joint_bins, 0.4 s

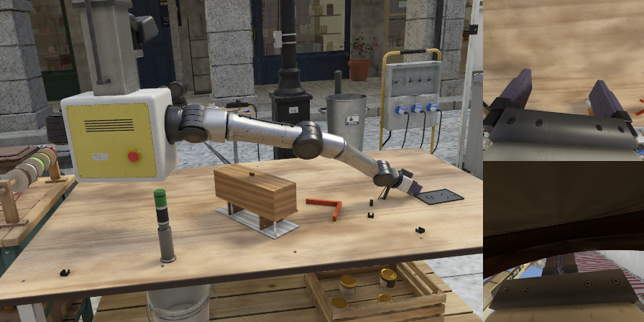R joints 43 78 -104 30 -2 -5 -32, 266 -1000 27, 33 -81 -49, 93 37 0, 3. L joints 82 6 -70 99 84 -110 90, 442 -62 244, 0 0 -100, 0 -100 0, 94. Torso joints 256. Base. Camera -1218 -575 629, 94 15 -30, 14 -99 -6

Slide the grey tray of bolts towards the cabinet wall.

162 149 108 184 151 94 93 0 128 128 128 129 128 128 128 255 128 128 128 128
